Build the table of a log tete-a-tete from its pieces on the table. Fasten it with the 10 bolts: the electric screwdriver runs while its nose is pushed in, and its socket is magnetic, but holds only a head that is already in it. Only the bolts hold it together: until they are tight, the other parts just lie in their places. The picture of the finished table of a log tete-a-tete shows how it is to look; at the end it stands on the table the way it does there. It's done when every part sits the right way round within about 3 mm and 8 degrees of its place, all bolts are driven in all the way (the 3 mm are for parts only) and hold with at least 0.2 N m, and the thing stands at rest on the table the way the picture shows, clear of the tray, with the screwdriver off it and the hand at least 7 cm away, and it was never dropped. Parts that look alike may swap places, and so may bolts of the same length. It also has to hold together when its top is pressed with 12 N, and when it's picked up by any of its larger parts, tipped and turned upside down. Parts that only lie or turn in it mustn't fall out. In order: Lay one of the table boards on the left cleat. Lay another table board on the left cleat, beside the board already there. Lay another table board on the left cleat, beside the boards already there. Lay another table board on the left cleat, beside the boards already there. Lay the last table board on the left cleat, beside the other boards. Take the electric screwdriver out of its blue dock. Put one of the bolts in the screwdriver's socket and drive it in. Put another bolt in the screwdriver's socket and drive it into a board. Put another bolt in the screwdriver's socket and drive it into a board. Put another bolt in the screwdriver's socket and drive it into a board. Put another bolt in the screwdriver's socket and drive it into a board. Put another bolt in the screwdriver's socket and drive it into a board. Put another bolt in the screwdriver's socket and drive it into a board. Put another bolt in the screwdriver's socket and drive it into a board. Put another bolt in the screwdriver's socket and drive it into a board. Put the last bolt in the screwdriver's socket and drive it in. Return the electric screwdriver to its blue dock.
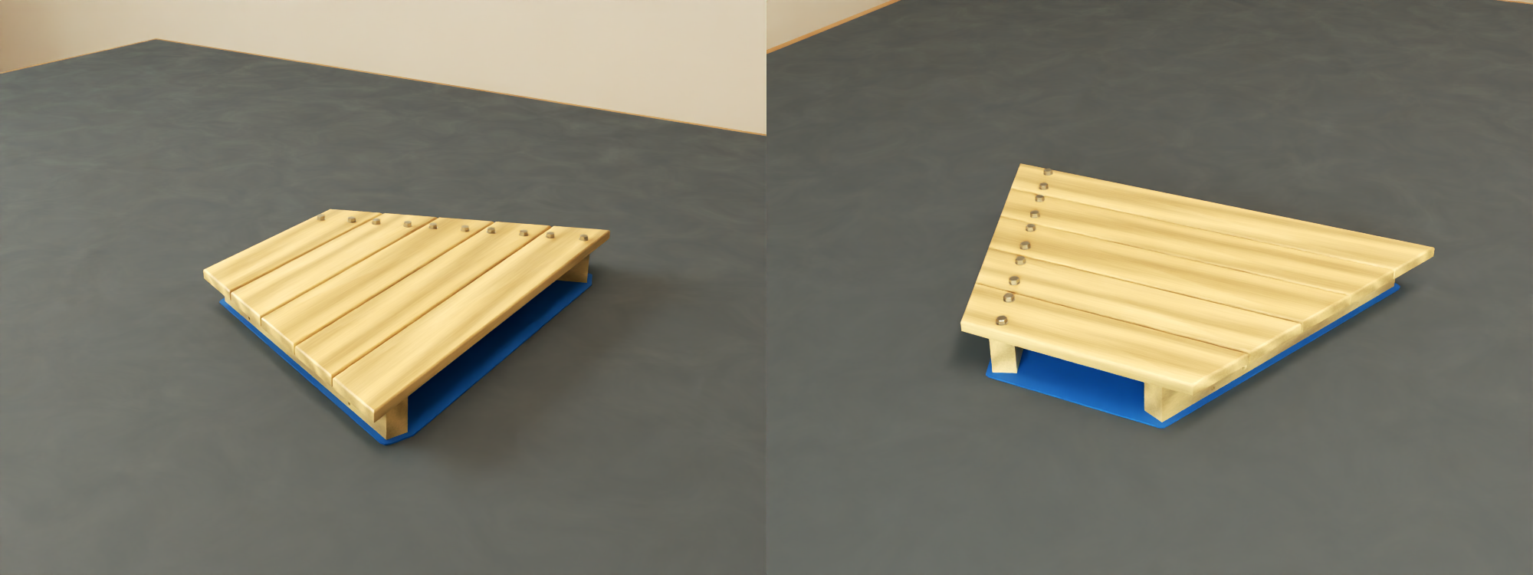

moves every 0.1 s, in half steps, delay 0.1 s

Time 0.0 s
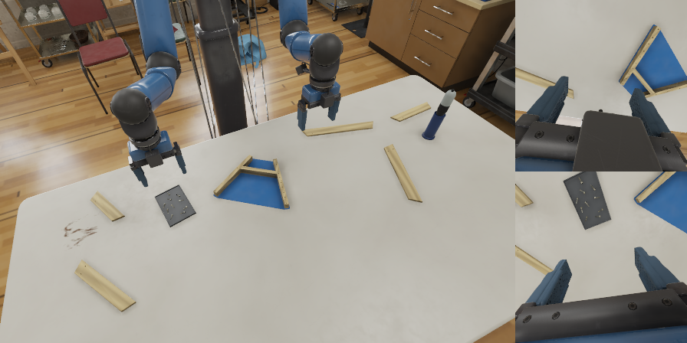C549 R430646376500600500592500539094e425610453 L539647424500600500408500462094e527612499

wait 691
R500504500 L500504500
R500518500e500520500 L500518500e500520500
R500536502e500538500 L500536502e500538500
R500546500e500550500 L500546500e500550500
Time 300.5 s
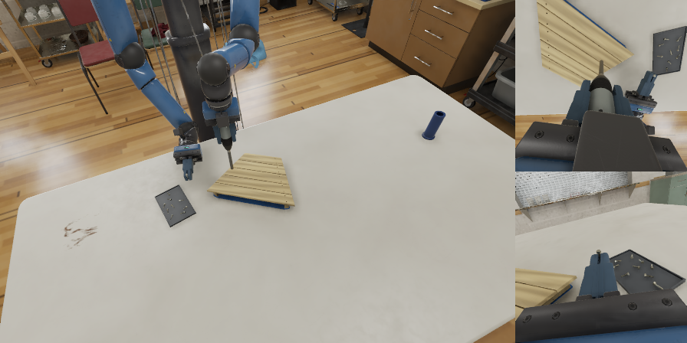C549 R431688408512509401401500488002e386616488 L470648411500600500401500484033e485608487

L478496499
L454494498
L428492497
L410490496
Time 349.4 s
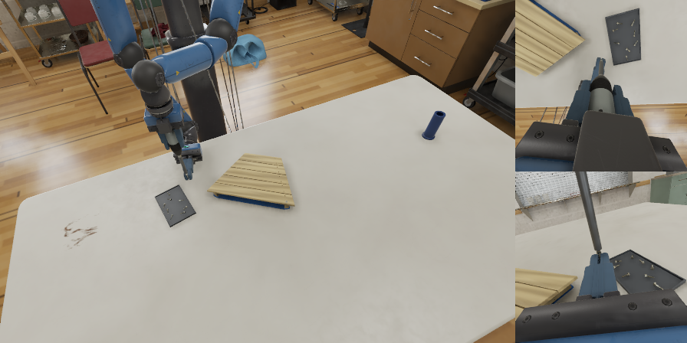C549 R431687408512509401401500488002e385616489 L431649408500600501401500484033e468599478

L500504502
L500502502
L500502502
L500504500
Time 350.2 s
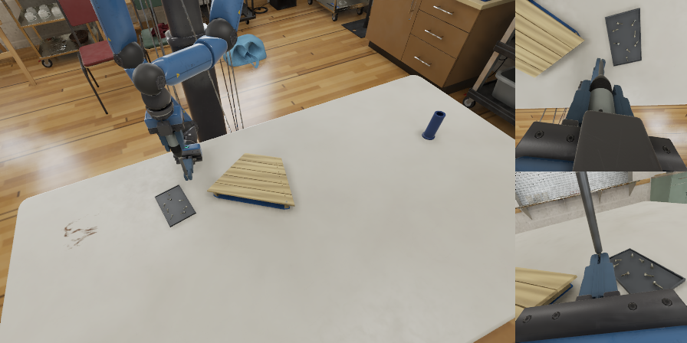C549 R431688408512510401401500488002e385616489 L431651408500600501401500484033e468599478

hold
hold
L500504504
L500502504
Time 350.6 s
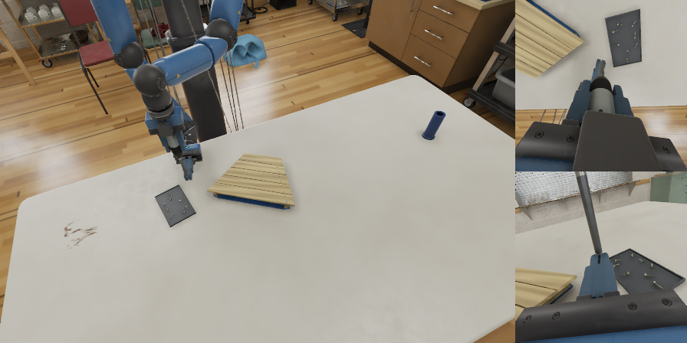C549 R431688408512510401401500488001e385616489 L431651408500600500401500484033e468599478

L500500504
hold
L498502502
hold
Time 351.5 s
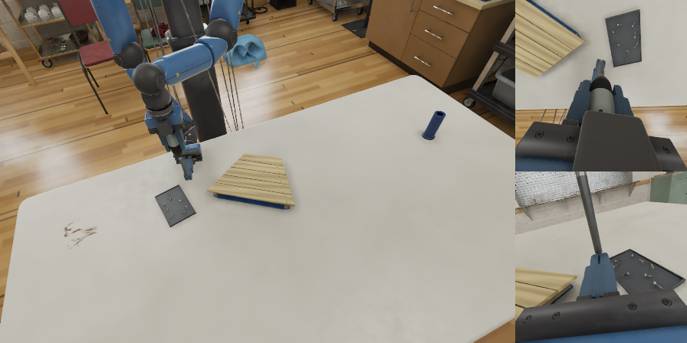C549 R431688408512510401401500488001e385616489 L431650408500600500401500484033e468599478

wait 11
L500504502
L498506502
L498508502
L500510502
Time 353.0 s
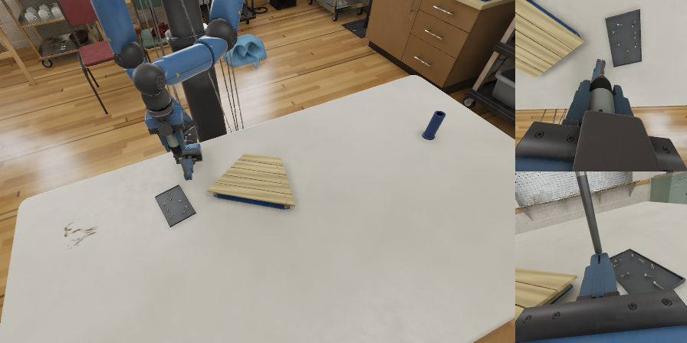C549 R431688408512510401401500488001e385616489 L431651408500600500401500484033e468599478

hold
hold
L500504502
L500502502
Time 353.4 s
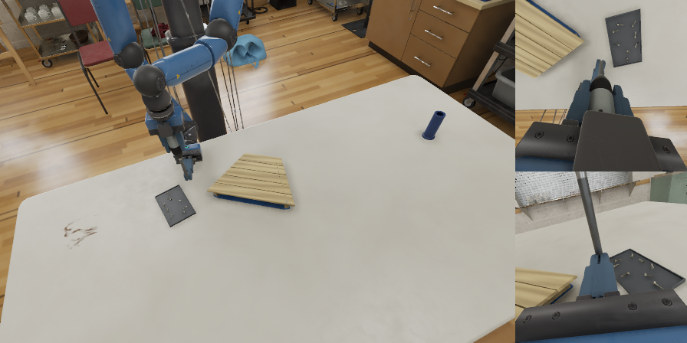C549 R431688408512510401401500488002e385616489 L431651408500600500401500484033e468599478

L500500502
L500498502
hold
L500500502
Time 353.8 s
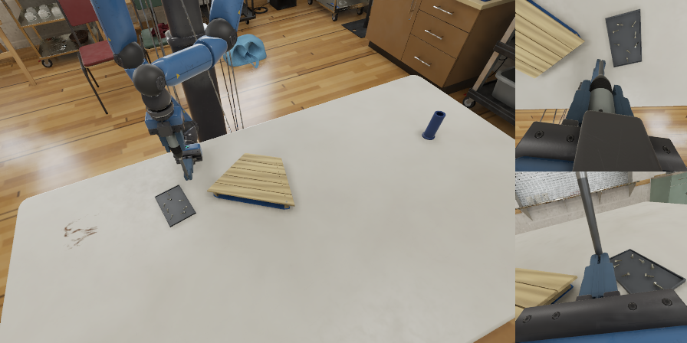C549 R431688408512510401401500488002e385616489 L431651407500600500401500484033e468599478

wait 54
R500498500500500500514
R500498500500500500508
hold
hold
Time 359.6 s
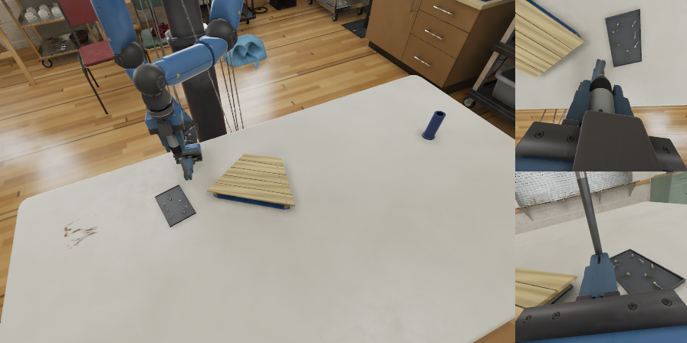C549 R431688408512510401401500488002e385616489 L431651408500600500401500484033e468599478

hold
hold
hold
R500498504
R498498508
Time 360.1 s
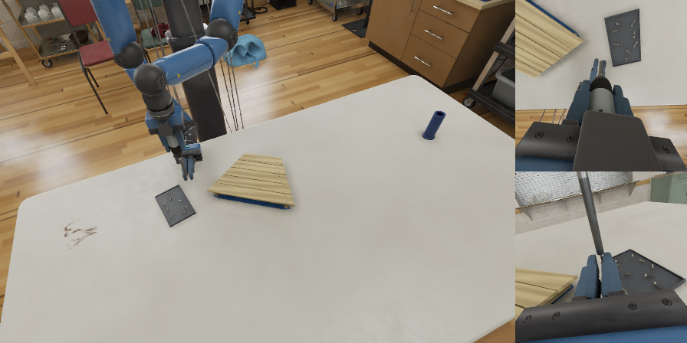C549 R431688408512510401401500488009e385616489 L431651408499600500401499484033e468599478

R497496518500500498500
R495494528500502496503
R493494530503502488503 L502498498
R491496526509502478503 L506492498
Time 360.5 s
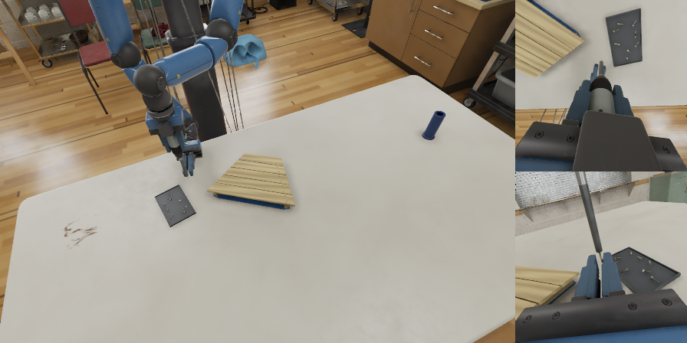C549 R431687413512510401401503488010e382615489 L431651408500600501401500484033e468599478

R491500514514506465503 L528492495
R492502502518508455503 L554498492
R492504496522510451495 L576502488
R492504494522510449500 L589504484
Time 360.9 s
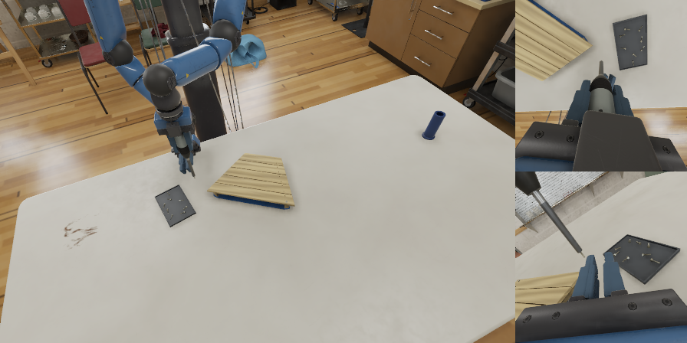C549 R428687415511519402405532495013e375614491 L439651406500600500401500484033e471601478

R492504494522512449500 L595506484
R492504492522514449500 L595506484
R492506492522516451500 L595504484
R492506492522518451500 L597506483
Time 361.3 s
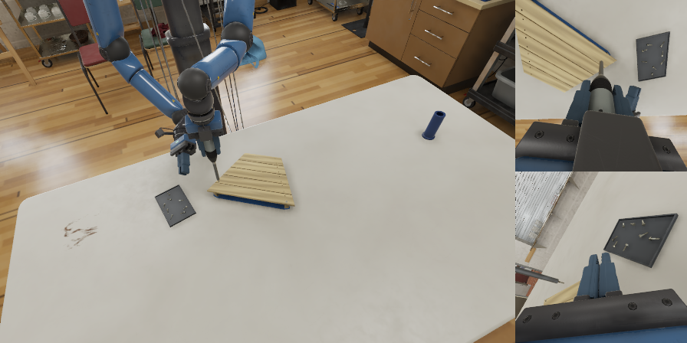C549 R427688413511533406429569515005e371613497 L463653402499600500401499484033e482603479

R492504494520520451500 L597508483
R492504494520522451500 L597508483
R494504494522522453500 L599508483
R492504494522524453500 L597508483
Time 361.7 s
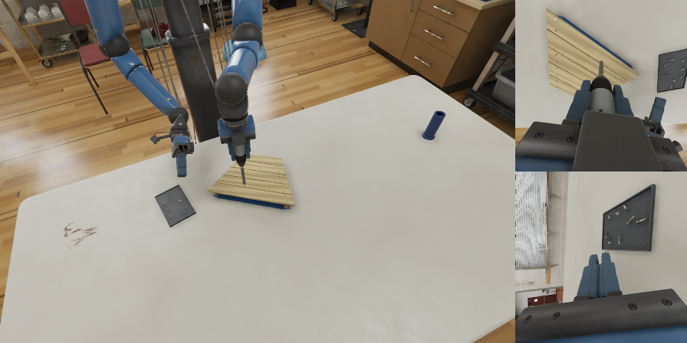C549 R425689411510542410459584535005e370612500 L483655399499600501401499484033e488603478

R490504494520526453500 L597508483
R492504494520526455500 L595508482
R492504492520528457500 L585508482
R492504492520530457500 L571508487
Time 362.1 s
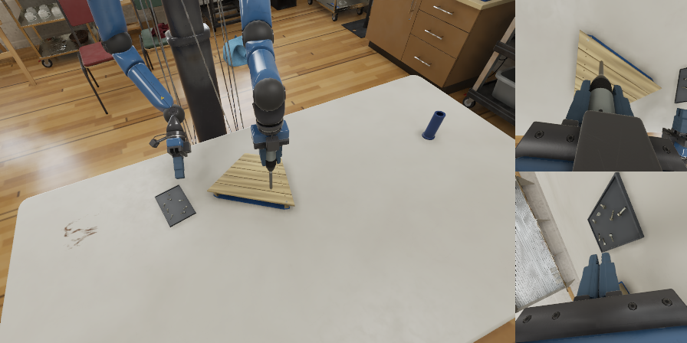C549 R423690410510553416499585553005e371611505 L504657395499600501401499484033e496601475

R492502494520532457500 L548510492
R490502494522532457500 L524512497
R490504494520534459500 L506508500
R490504494520536461500 L500504500
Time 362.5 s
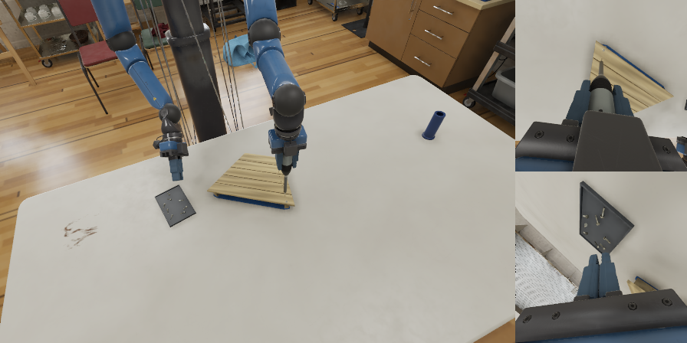C549 R421691408509563423540569561005e374611507 L514660393500600500401500484033e501599472

R492504494520536461500 L498504500
R492504494520538463500
R492506494520540465500
R494506496520540465500 L500498500
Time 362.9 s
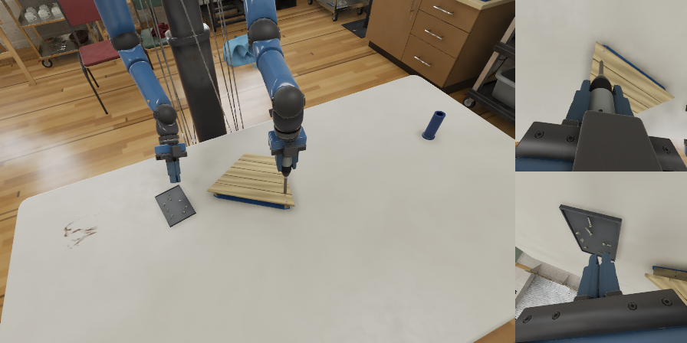C549 R419692407508572431574542553005e378612508 L513661393500600500401500484033e501599472

R492504496518540467500
R492502494518542467500
R490502494519544469500
R490502494521544471500
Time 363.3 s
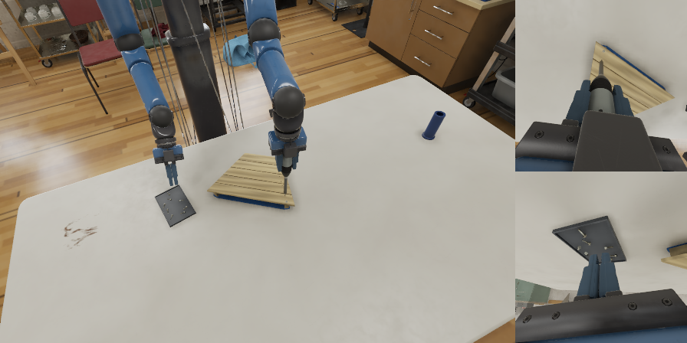C549 R417693405507580440595514529005e381613507 L513661393500600500401500484033e501599472

R492502494519546471500
R492502494519548473500
R492504496519548475500
R492504496519548477500
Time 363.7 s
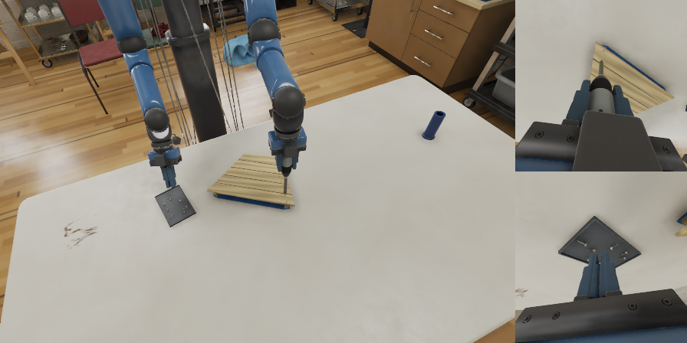C549 R415694404505587451599490493005e385614503 L513661393500600500401500484033e501599472

R490504496519548477500
R490502494517550479500
R490502496517550481500
R492502494517550483500
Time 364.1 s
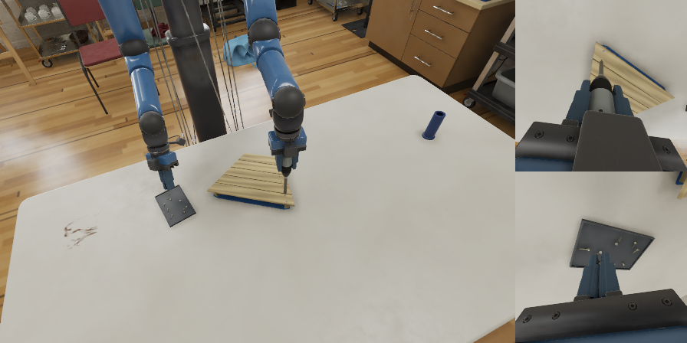C549 R413695403504592462586478455005e387615499 L513661393500600500401500484033e501599472

R492502496517552483500
R492502496517552485500
R492502496517552487500
R490502494518552489500
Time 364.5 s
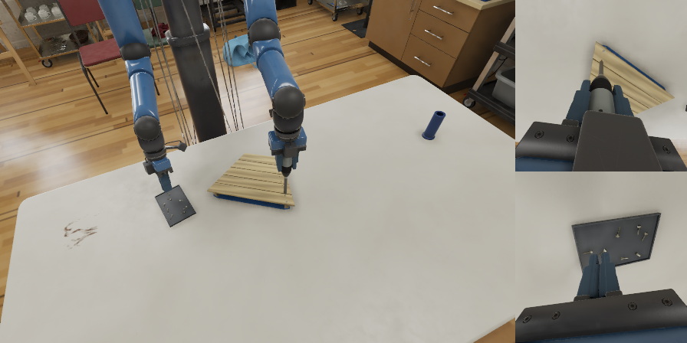C549 R411695402502596474558477422005e390616493 L513661393500600500401500484033e501599472

R492502496518554491500
R494502496516554491500
R492502494516554493500
R490502494518554495500
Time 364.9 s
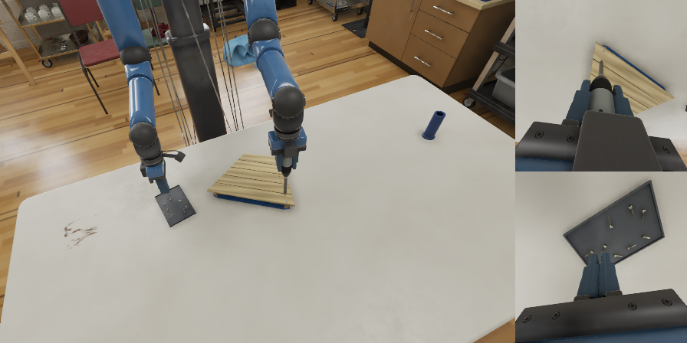C549 R409696401501599486519486403005e392616486 L513661393500600500401500484033e501599472

R490502494516552497500
R492504496514548499500
R494510498510538500500
R496514500508526500500
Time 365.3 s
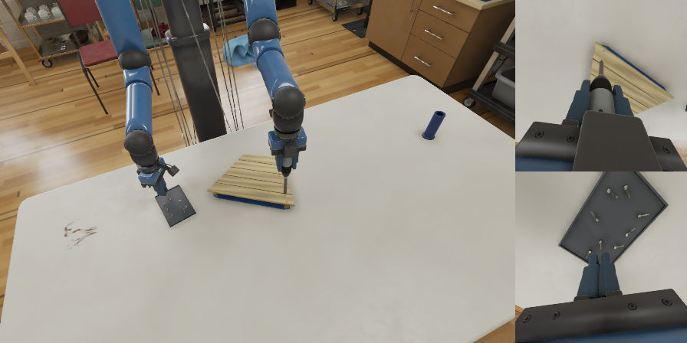C549 R408697400499600497481497402005e393616478 L513661393500600500401500484033e501599472

R498514500504516500500
R498512500
hold
hold
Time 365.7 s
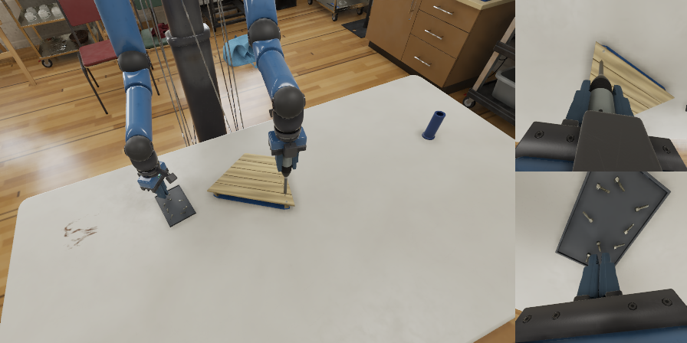C549 R407700400499600500471500404005e394616474 L513661393500600500401500484033e501599472

R500500500
hold
hold
hold
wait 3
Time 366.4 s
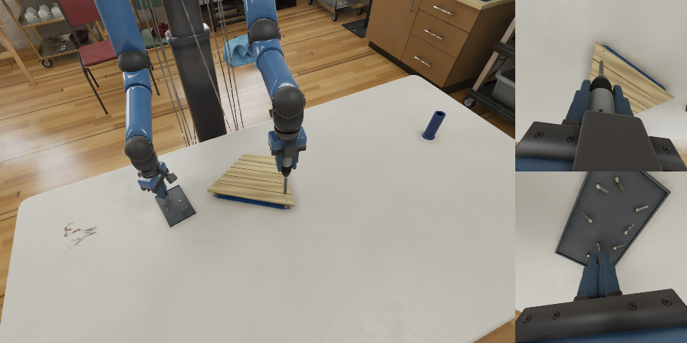C549 R407700400499600500471500404005e394616474 L513661393500600500401500484033e501599472

hold
hold
hold
hold
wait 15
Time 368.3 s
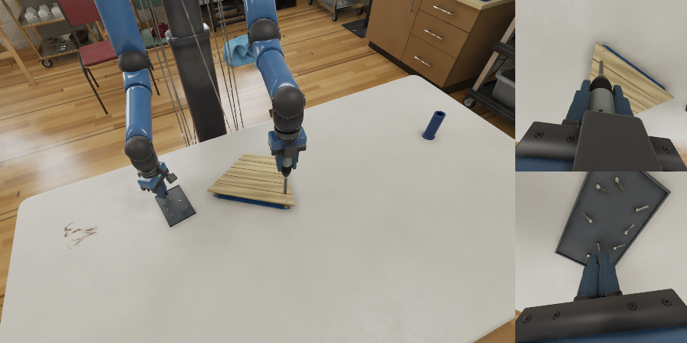C549 R407700400499600500471500404005e394616474 L513661393500600500401500484033e501599472

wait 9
R502502500 L498502500
R506508500 L498510498
R506512500 L500510498
R506514498500498500500 L500506502
R504514498
